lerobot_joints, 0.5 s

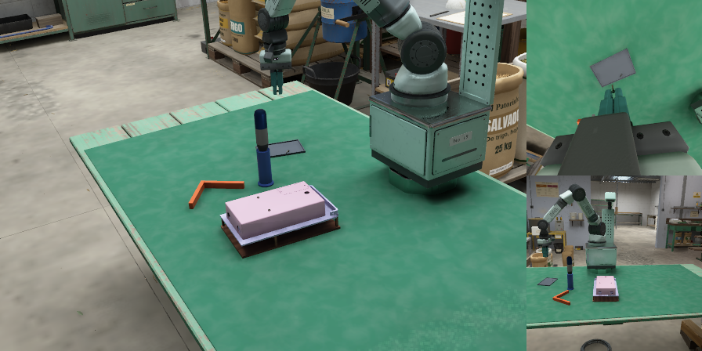R joints 34 38 -34 110 32 42 33, 227 -425 206, 1 0 -100, -86 51 -1, 6. Camera 1069 1182 854, -38 -80 -46, -88 46 -8
{"j1.pos": 34.1, "j2.pos": 37.8, "j3.pos": -34.3, "j4.pos": 110.1, "j5.pos": 31.6, "j6.pos": 41.6, "j7.pos": 33.3, "grip.pos": 6}

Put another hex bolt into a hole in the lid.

{"j1.pos": 29.0, "j2.pos": 27.4, "j3.pos": -36.5, "j4.pos": 107.0, "j5.pos": 28.9, "j6.pos": 59.4, "j7.pos": 41.8, "grip.pos": 0}
